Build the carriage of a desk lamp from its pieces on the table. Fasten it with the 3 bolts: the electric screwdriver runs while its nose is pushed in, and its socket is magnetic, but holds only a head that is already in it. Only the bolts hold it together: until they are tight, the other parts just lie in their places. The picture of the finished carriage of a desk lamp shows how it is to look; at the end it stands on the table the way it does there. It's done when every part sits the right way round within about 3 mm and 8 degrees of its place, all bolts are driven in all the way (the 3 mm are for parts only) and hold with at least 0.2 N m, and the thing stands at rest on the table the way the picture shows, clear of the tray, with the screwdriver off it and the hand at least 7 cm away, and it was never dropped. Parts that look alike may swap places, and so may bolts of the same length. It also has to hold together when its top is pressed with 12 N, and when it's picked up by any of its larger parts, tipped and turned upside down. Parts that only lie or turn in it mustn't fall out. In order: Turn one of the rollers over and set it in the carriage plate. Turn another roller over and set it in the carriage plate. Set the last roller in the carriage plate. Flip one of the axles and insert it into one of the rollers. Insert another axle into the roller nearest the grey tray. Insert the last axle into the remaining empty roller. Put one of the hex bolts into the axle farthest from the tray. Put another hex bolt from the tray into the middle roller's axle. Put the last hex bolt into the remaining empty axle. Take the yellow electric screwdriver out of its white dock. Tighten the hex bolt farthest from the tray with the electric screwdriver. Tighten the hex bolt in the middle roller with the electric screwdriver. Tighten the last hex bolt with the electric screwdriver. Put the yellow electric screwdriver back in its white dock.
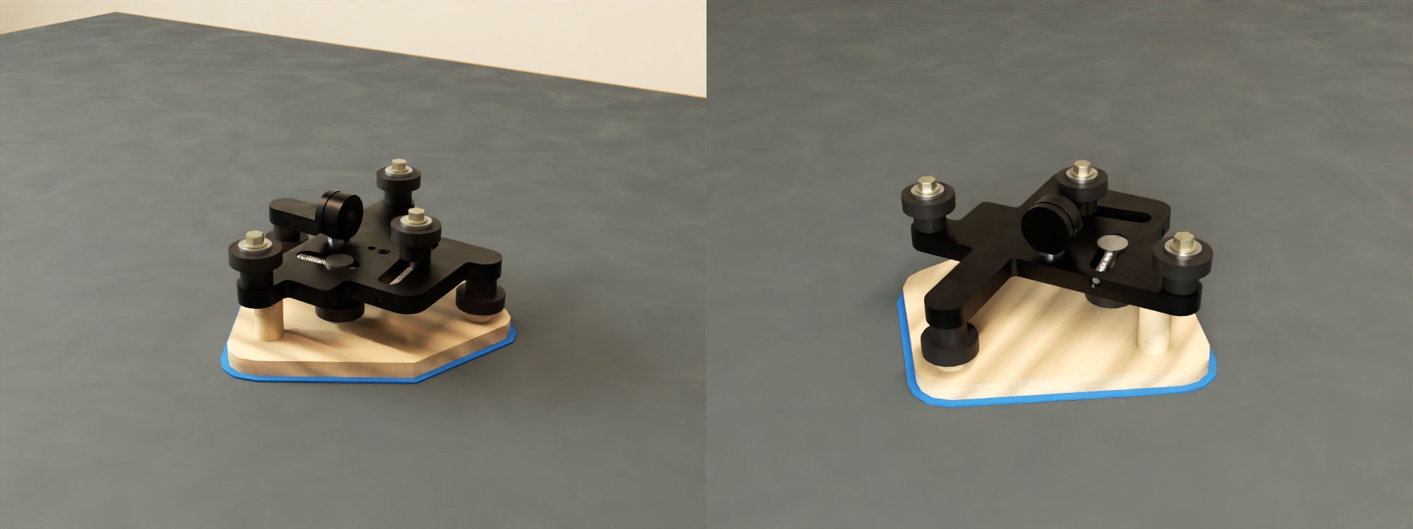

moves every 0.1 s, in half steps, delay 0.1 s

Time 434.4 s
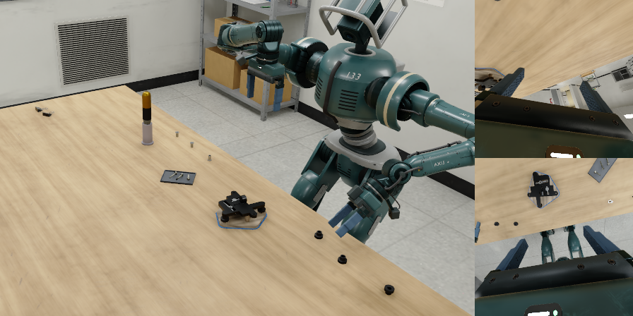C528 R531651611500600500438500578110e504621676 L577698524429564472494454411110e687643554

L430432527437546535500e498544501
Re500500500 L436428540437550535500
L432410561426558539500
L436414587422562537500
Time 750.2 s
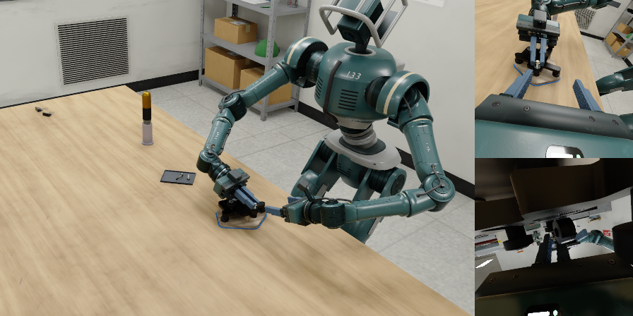C528 R531720576572531437566498575011e509685681 L547715572442538572578499563080e651685551

hold
R500504500
hold
hold
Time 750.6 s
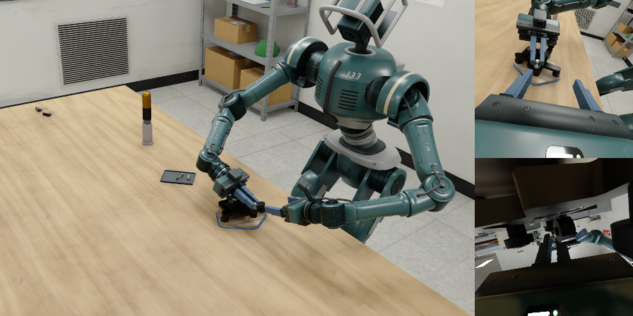C528 R531720576572531438566498575011e509685681 L547715572442538572578499563080e651685551

hold
hold
hold
hold
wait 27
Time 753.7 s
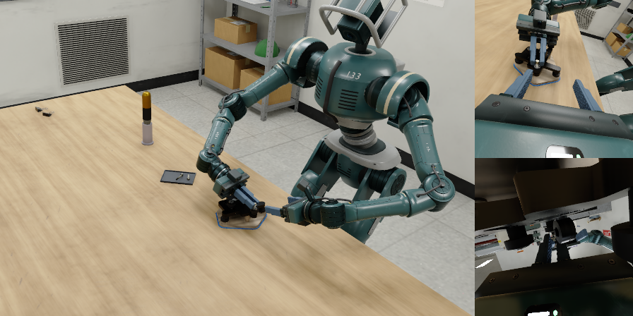C528 R531720576572531437566498575011e509685681 L547715572442538572578499563080e651685551

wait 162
R500500500500500500515
R500500500500500500513
hold
hold
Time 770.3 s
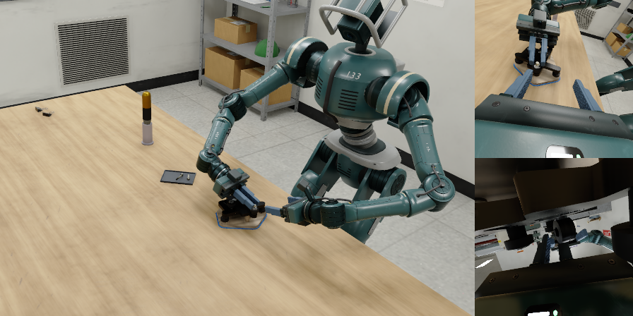C528 R531720576572531437566498575020e509685681 L547715572442538572578499563080e651685551

hold
R500496500
R498492501
R495486503503496501500
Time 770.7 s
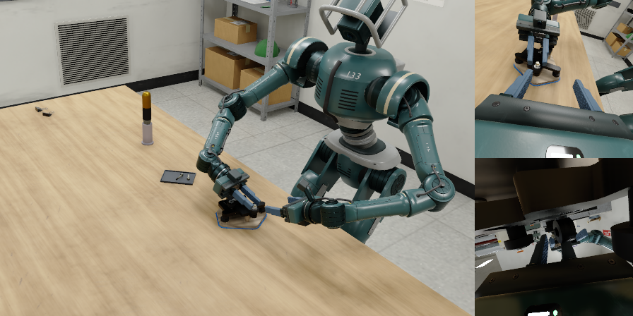C528 R531719576572531438566498575024e509685681 L547715572442538572578499563080e651685551

R492480505505492504500
R489478509508486509500
R485480514508480514500
R478484521511474517500
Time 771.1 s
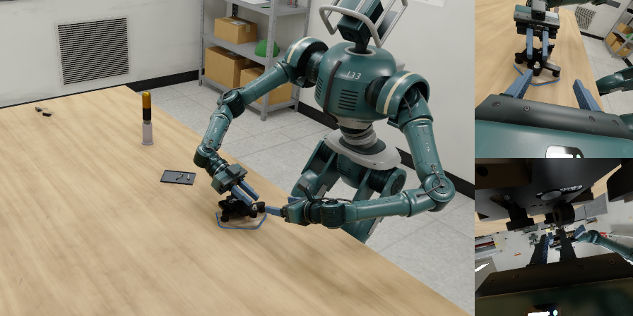C528 R529716577574535443562498578024e507681680 L547715572442538572578499563080e651685551

R473492529513472520500
R469500534511472521500
R464506537509470522500
R462508541509470522500
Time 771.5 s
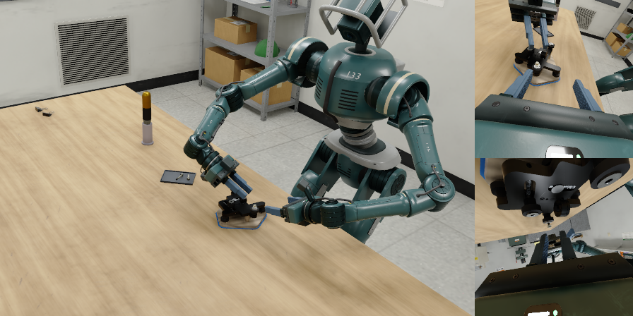C528 R524714583577550460546499589024e506673674 L547715572442538572578499563080e651685551

R462508541509470522504
R462510541508470524500
R462510541506470525500
R462508541504470526497
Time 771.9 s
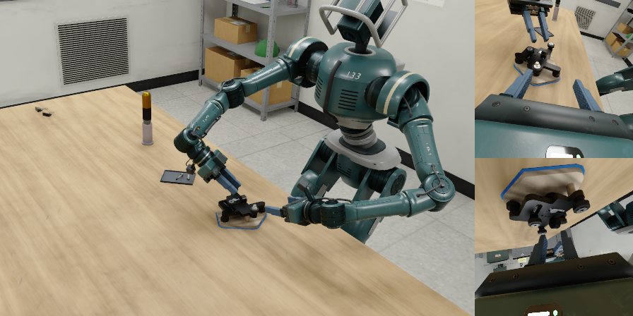C528 R515716592574564481526499597028e507667668 L547715572442538572578499563080e651685551

R462508541503470524500
R462510541502472525500
R462510541502472525500
R462510541499470524500
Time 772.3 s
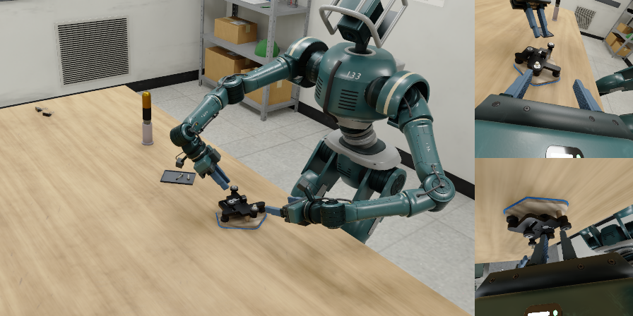C528 R507718600564577497505500600025e506662667 L547715572442538572578499563080e651685551

R461510539499470524500
R459510540496470524504
R462510541494470525500
R462510541494472525500
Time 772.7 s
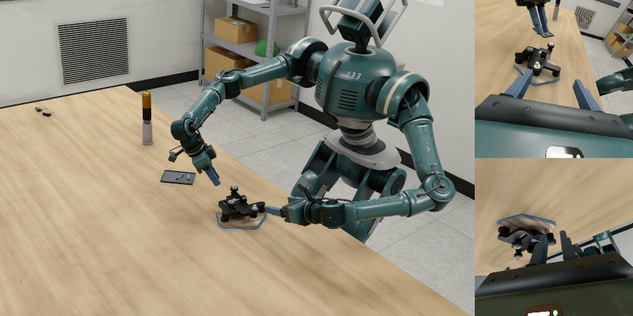C528 R499720609549587508483500599028e503659671 L547715572442538572578499563080e651685551

R462510541493472523500
R463510539492472521500
R462510541490472522500
R462508541488470522503e481480552
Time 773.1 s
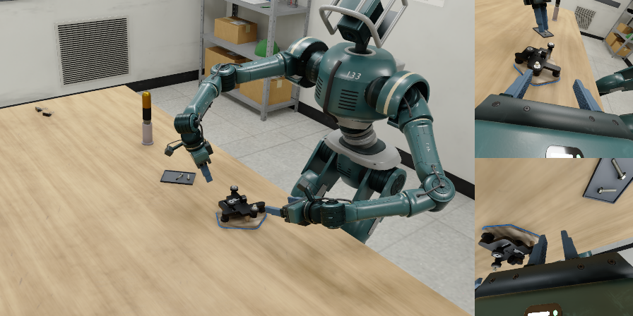C528 R491722617531594512463500593029e499656680 L547715572442538572578499563080e651685551

R463508539488470522500 Le500500500
R463510539487472520500
R462512541487472520495
R460506542484472520500
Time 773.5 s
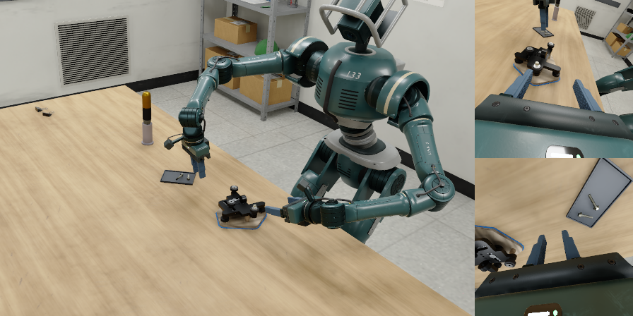C528 R483724626513599508444501583032e495654692 L547715572442538572578499563080e651685551

R463508542483472518500
R462510541485472517500e495492567
R461512539485472517500 Le500502500
R465512538483472515500
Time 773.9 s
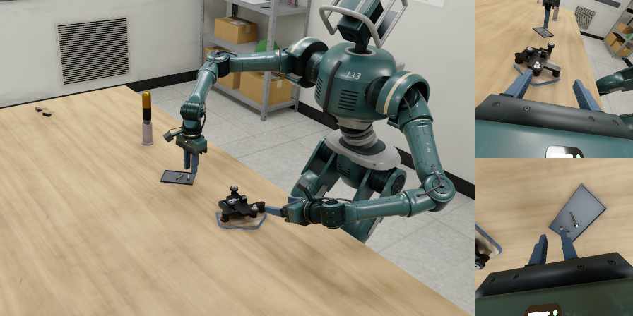C528 R475726634499600497428501569027e493652706 L547715572442538572578499563080e651685551

R468512536482474513500
R474520530486480508504
R479520520490486506500
R489516509
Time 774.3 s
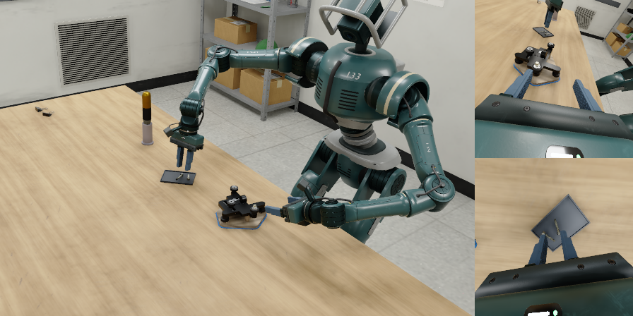C528 R468729642491598485417501555028e494652719 L547715572442538572578499563080e651685551

R496512505497498502497
R500508500
hold
hold
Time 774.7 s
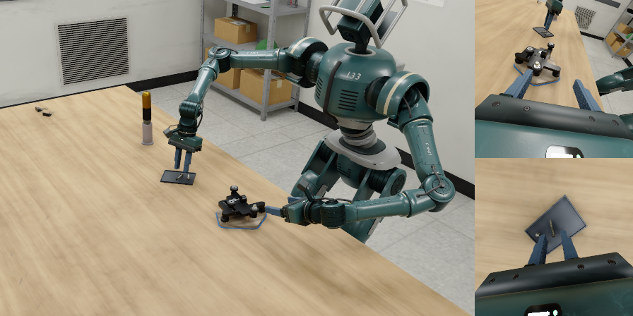C528 R467732643490598482415501552028e495654721 L547715572442538572578499563080e651685551

R500502500
hold
R500500500
hold
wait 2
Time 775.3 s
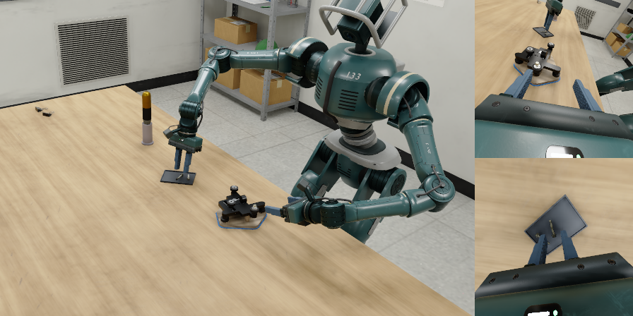C528 R467732643490598482415501552028e495654721 L547715572442538572578499563080e651685551

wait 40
R500502500500498500486
R500506500500496500500
R500510500500494500500
R500512500
R500512500
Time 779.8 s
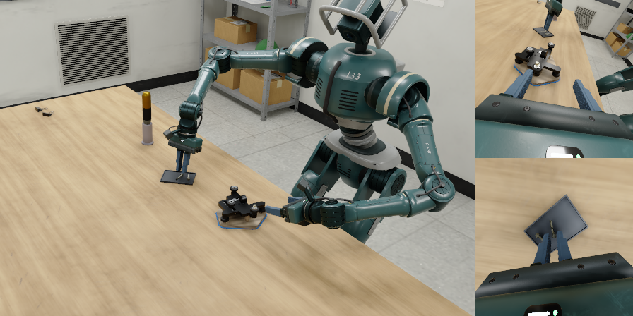C528 R467733643490598481414501550014e495654721 L547715572442538572578499563080e651685551

R498510501
R498510501
R500510500
R500510500
